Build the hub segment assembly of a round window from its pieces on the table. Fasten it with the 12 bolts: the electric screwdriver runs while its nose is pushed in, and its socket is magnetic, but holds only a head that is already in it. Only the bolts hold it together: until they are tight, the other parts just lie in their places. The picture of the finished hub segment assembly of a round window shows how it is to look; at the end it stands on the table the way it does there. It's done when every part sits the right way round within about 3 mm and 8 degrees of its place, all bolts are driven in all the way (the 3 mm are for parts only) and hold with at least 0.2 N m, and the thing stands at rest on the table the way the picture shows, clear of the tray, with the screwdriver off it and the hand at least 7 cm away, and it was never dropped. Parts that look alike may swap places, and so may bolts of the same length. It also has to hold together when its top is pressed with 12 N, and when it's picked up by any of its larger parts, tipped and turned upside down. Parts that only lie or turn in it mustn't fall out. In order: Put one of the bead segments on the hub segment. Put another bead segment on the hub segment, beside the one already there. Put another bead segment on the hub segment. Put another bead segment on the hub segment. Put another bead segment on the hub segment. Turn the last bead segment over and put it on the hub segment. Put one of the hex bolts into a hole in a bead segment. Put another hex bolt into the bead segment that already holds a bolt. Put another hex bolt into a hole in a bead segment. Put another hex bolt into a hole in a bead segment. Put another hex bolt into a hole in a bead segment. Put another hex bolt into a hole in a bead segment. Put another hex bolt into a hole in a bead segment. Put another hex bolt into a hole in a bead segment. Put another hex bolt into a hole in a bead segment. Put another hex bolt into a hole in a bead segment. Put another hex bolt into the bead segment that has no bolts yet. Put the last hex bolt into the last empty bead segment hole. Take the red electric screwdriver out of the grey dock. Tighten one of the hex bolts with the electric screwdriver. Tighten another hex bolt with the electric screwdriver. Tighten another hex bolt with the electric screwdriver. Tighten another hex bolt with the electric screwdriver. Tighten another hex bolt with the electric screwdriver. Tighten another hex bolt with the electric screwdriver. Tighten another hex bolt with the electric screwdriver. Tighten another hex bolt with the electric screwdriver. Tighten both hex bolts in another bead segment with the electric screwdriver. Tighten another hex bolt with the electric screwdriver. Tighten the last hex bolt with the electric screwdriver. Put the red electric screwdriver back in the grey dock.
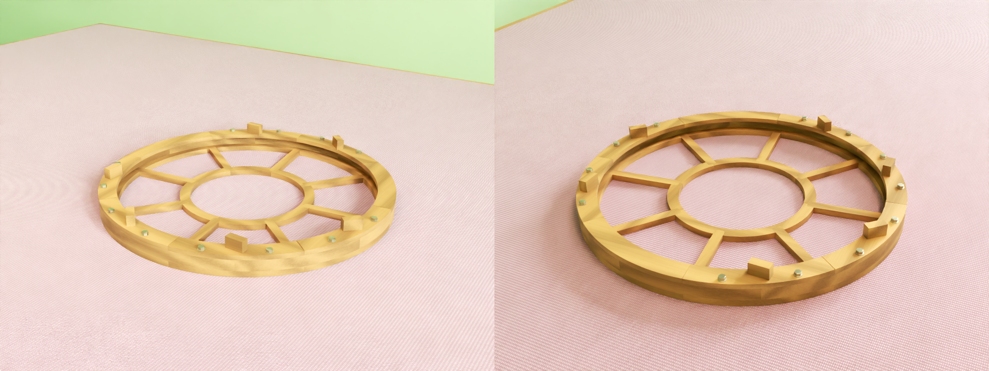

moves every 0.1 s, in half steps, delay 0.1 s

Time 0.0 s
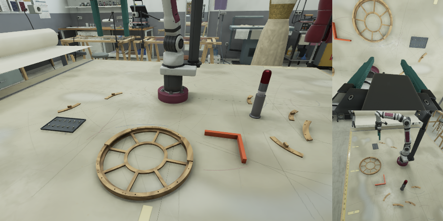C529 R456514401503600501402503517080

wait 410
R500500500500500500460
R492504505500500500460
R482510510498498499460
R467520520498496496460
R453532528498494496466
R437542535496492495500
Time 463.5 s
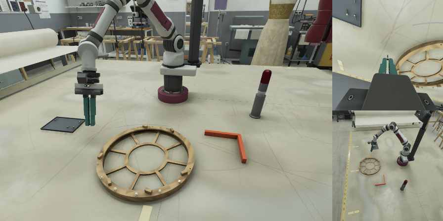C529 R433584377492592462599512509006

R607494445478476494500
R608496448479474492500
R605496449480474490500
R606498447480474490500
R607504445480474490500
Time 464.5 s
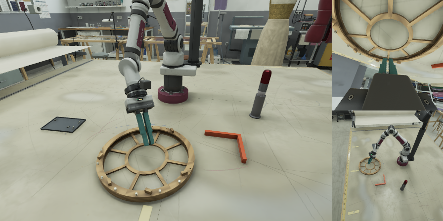C529 R486586351525574438589508545006

R604510450483478485500
R598512456483480485500
R587514463485482486500
R566518472490486489500
R545520480492490493500
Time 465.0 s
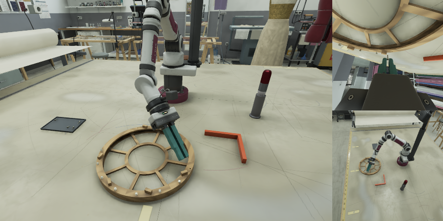C529 R512590340544562436580505560006

R523516488496494495500
R510512494
hold
hold
hold
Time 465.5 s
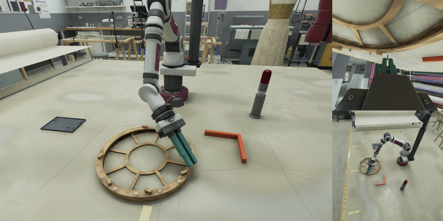C529 R515593338547560436578505562006

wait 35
R500502500505506491500
R500502500512512484500
R502504501511510486500
R503506499
R500508500
R500510500
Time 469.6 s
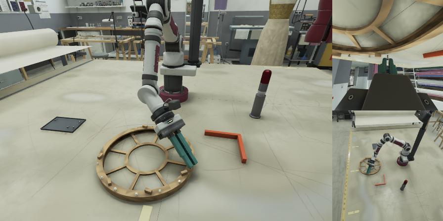C529 R515593339549560437582494557006

R499508502
R500506500
R500504500497500498500
R503504499494500494500
R502500501488500488500
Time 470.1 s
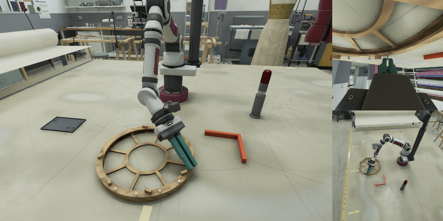C529 R515595338549559436582494557006

R502500501480500483500
R501500503473500479500
R498500503472498476500
R497500505476498478500
R495500504478500482500
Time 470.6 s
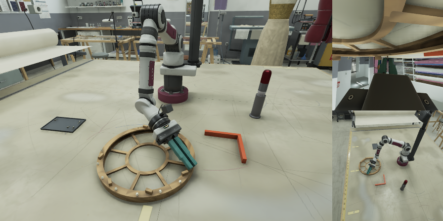C529 R515595339557536426580493559006

R496500502484500488500
R498500503489500491500
hold
hold
hold
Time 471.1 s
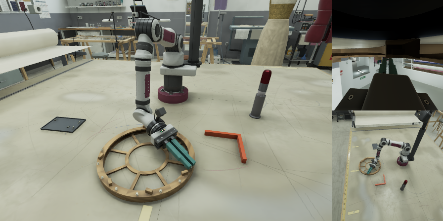C529 R515596340560523423580492560006

hold
hold
hold
hold
hold
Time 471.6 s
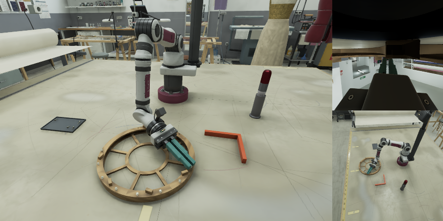C529 R515596340560523423580492560006

hold
hold
hold
hold
hold
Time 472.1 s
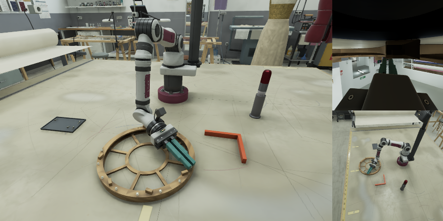C529 R515596340560523423580492560006

hold
hold
hold
hold
hold
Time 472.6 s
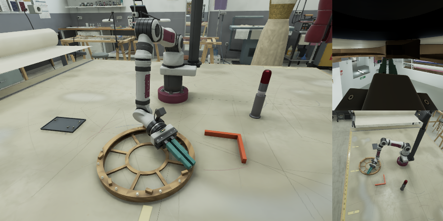C529 R515596340560523423580492560006

hold
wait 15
R500500500500500500514
R500500500500500500508
hold
hold
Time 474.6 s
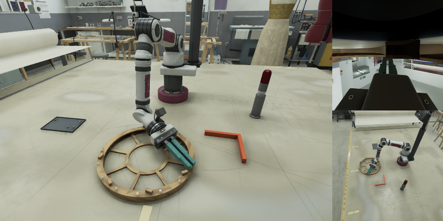C529 R515596340560523423580492560009

hold
hold
hold
hold
hold
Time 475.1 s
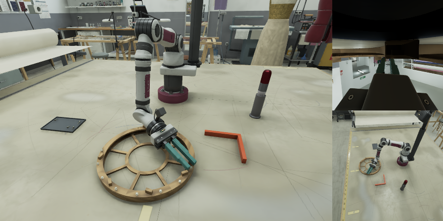C529 R515596340560523423580492560014

hold
hold
hold
hold
hold
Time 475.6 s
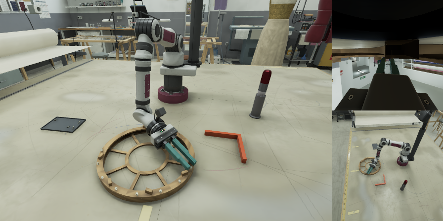C529 R515596340560523423580492560014

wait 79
R498498499
R498492499
R493484500502500501500
R481476505504502505500
R463470508510506511496
R440474511518508517500
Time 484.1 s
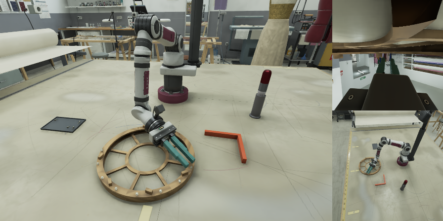C529 R513593340559525423580493559014

R420480513523510521500
R405488518528512524500
R398494523531514526500
R392494529534514525500
R389492534532514524500
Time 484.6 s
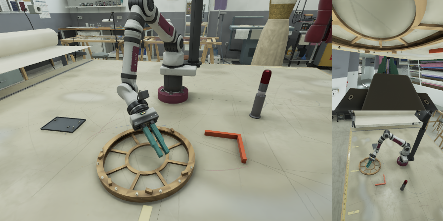C529 R490588345543553427587497549010

R388490536533514522500
R388492536533516519500
R390498539533516519500
R391502542531514518500
R392502545530514516500
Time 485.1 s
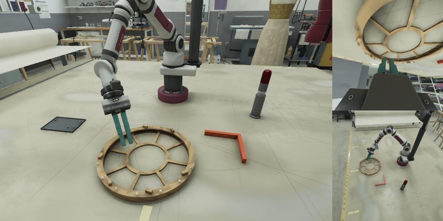C529 R465585354526575439592499539010

R391502549531514514500
R394502553530514513500
R394502556527514514500
R394502560527514514500
R394504560528514512500
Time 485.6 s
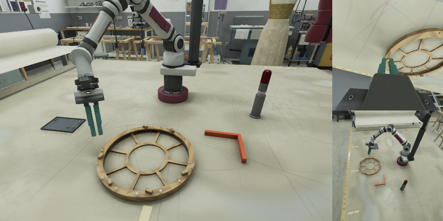C529 R435585368510591459596502527010

R394504560526514511500
R398504558523514512500
R401508560523514512500
R404510564523514512500
R406512567522512511500
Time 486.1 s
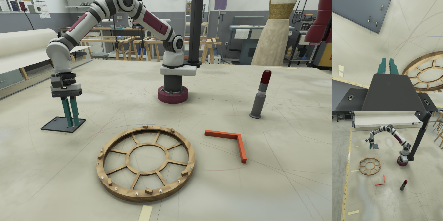C529 R412585382499597476598505517010

R407512570520512510500
R408516573520512510500
R410518577523512509500
R414520577523510509500
R421520574518508509500
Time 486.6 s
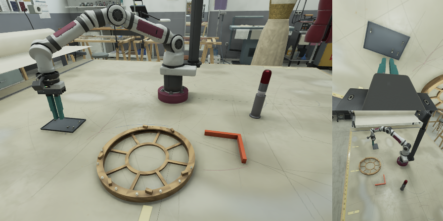C529 R389588400491599494599509508010

R436520560515508506500
R452520541513506505500
R472516523
R487512513505502503500
R494506506
